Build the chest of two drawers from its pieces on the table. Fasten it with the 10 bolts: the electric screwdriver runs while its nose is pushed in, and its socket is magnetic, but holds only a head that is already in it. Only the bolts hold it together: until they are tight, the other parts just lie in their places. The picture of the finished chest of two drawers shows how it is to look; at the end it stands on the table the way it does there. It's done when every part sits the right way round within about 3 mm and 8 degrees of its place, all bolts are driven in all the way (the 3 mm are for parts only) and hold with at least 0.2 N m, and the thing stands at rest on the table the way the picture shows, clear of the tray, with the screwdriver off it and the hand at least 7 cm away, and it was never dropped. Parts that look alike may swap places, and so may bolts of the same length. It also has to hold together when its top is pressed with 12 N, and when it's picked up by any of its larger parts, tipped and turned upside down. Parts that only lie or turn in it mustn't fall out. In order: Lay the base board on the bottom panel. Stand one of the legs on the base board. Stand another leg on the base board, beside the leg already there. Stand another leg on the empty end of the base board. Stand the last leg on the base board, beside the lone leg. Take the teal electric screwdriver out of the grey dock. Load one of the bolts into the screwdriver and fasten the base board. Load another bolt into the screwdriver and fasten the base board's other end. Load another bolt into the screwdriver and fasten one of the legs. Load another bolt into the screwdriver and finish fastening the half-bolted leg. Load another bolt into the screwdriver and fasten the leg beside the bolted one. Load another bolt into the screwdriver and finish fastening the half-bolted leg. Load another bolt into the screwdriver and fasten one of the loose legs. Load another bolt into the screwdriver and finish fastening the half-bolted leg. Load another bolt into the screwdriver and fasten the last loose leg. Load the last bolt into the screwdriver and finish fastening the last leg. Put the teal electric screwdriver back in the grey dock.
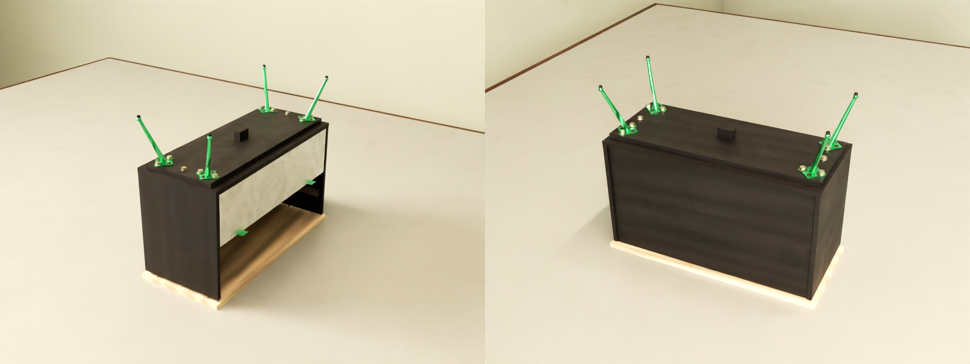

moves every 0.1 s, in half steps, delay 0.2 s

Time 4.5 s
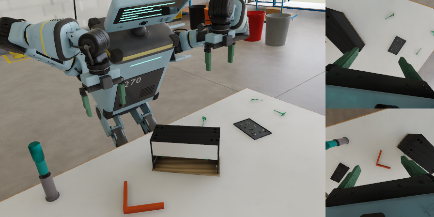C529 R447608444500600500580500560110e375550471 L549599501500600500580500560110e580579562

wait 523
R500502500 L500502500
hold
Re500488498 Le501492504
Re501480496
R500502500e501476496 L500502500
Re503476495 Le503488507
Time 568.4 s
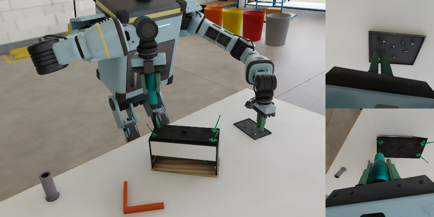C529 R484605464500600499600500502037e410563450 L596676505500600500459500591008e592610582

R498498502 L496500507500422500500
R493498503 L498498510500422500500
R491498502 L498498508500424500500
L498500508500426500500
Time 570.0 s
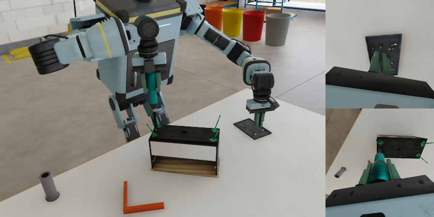C529 R484605465500600498600500502037e409563450 L596676509500600500401500487008e589616586

hold
R500498500
hold
hold
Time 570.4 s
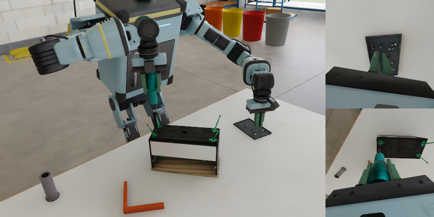C529 R484605465500600498600500502037e409563450 L596676509500600500401500487008e589616586

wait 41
R500500502 L500502500
R500504500 L500504498
R500506500 L499508494
R500508500 L502510492
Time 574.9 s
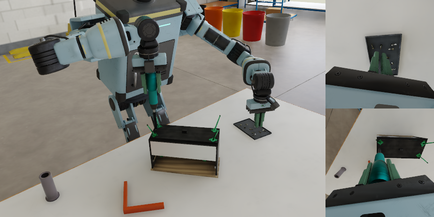C529 R484606465500600498600500502037e409563450 L596677509500600500401500487008e589616585

R500508500 L502512492502500500500
R500508500 L501516494
R500508500e498496500 L501516496
L500512498
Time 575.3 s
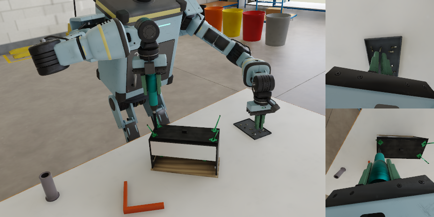C529 R484607465500600498600500502037e409564450 L596679507500600501401500487008e588617583

L500508500
R500506502 L500504500
hold
L500502500
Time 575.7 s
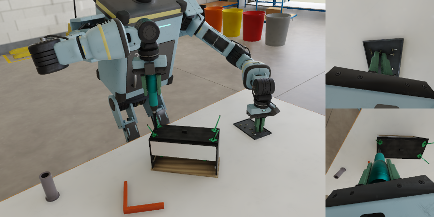C529 R484607465500600498600500502037e409563450 L596682507500600501401500487008e587618583

R500506500
L500502500500500500492
hold
hold
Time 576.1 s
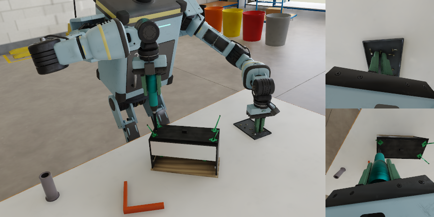C529 R484607465500600498600500502037e409563450 L596682507500600500401500487008e587618583

hold
hold
hold
R500506502
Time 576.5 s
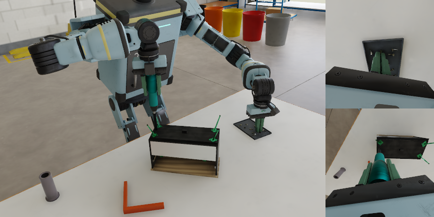C529 R484607465500600498600500502037e409563450 L596682507500600500401500487002e587618583

hold
hold
R500506500
hold
